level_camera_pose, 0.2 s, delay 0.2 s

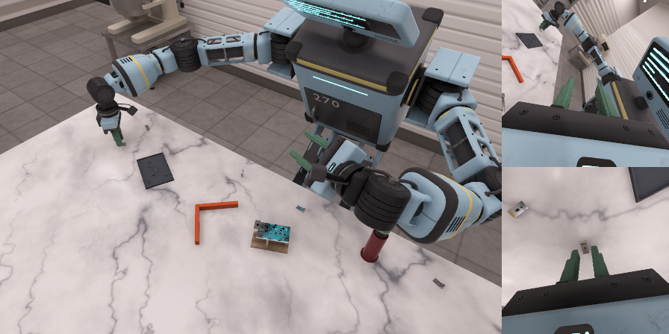R -478 768 896, 0 100 0, 19 0 -98, 23. L 114 442 499, -49 17 86, 56 -69 46, 40. Base. Camera 798, 1 71 70, 100 -1 0
R381692474500600500519500402023 L529611375451517586556431546040 B500500500

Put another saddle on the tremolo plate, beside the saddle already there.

R381693474
